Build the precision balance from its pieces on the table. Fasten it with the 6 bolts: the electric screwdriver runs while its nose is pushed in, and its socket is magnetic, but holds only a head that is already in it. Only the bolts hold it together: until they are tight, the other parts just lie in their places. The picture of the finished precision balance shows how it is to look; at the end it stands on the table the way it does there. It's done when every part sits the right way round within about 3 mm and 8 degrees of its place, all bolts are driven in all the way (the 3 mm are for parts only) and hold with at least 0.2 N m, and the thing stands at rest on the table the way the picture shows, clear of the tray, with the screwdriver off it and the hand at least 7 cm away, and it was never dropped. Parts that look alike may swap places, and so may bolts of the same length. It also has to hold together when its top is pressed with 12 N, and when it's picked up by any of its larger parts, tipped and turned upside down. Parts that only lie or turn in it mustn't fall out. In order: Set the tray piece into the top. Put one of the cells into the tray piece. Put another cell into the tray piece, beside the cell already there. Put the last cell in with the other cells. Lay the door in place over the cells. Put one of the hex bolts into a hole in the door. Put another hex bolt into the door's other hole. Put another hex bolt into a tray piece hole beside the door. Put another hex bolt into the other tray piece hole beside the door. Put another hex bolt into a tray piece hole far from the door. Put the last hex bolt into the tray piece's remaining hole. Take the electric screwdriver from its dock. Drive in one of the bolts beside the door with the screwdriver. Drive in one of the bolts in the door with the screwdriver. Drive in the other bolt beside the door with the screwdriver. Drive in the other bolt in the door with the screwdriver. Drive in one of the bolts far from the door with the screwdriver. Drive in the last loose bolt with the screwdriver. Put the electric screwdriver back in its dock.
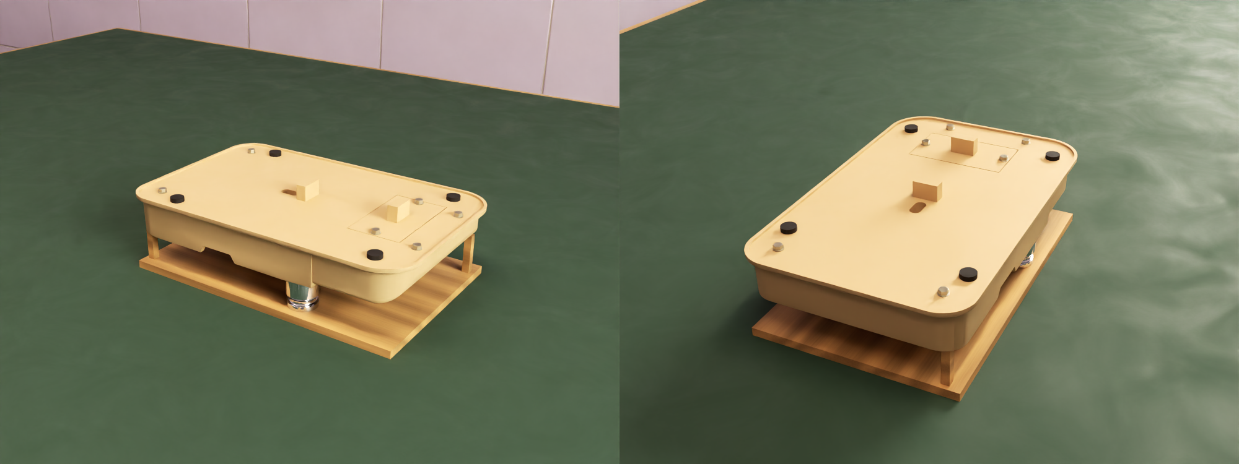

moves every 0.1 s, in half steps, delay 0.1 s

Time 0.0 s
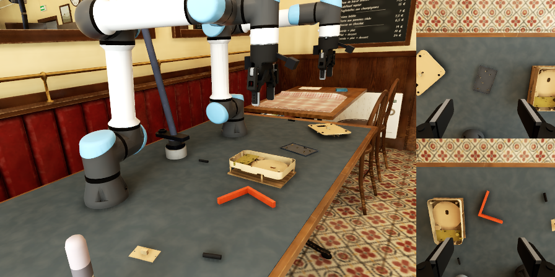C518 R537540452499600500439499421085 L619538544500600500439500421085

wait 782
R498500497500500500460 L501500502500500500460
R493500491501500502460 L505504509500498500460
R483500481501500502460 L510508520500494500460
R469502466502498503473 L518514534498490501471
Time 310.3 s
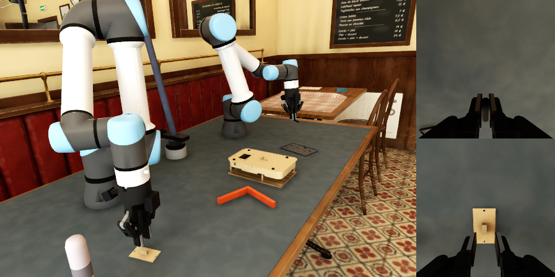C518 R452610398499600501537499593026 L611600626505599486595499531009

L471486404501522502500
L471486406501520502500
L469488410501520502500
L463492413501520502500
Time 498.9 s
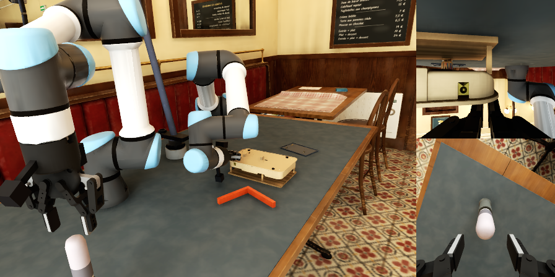C518 R438567351499600501402499519061 L519603513547527584413500549006

hold
hold
hold
hold
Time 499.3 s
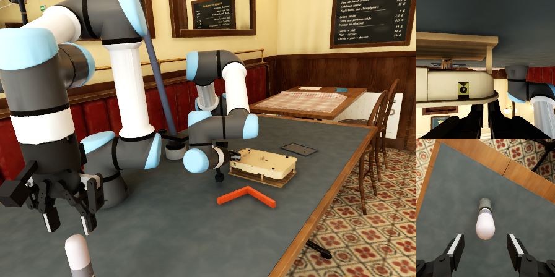C518 R438567351499600501402499519061 L519603513547527584413500549006

hold
hold
hold
hold
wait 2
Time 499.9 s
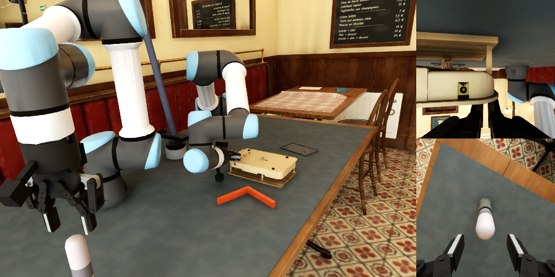C518 R438567351499600501402499519061 L519603513547527584413500549006

hold
hold
hold
hold
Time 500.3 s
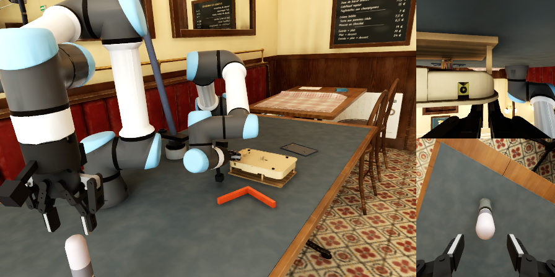C518 R438567351499600501402499519061 L519603513547527584413500549006

hold
hold
hold
hold
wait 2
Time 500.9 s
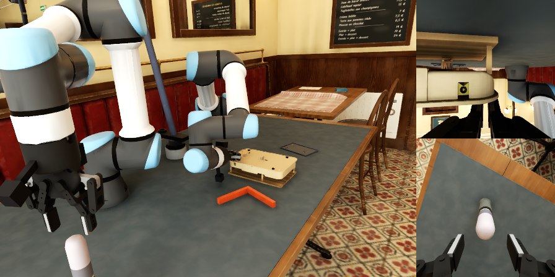C518 R438567351499600501402499519061 L519603513547527584413500549006

hold
hold
hold
hold
hold
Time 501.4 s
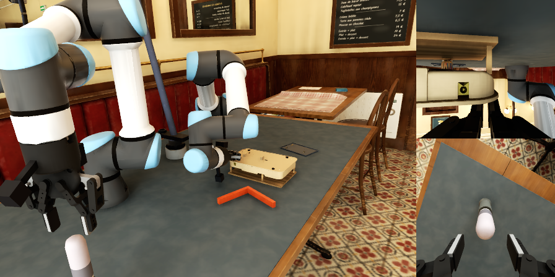C518 R438567351499600501402499519061 L519603513547527584413500549006

hold
hold
hold
hold
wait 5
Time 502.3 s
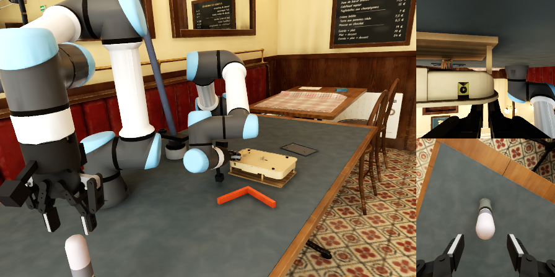C518 R438567351499600501402499519061 L519603513547527584413500549006

hold
hold
hold
hold
hold
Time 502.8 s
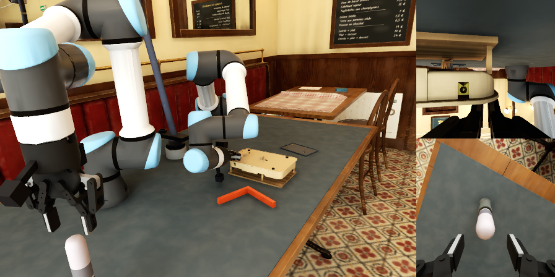C518 R438567351499600501402499519061 L519603513547527584413500549006

hold
hold
hold
hold
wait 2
